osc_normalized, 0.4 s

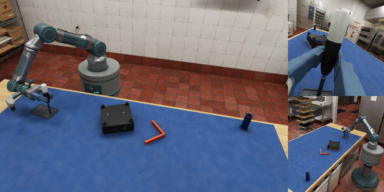R 621 -54 135, 21 98 -5, 98 -21 0, 26. Base. Camera 1429 695 884, -79 -17 -59, -23 97 3

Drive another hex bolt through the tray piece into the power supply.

[-0.036, 0.061, 0.068, -0.113, -0.062, 0.101, 1.00, 0.000, 0.000, 0.000]
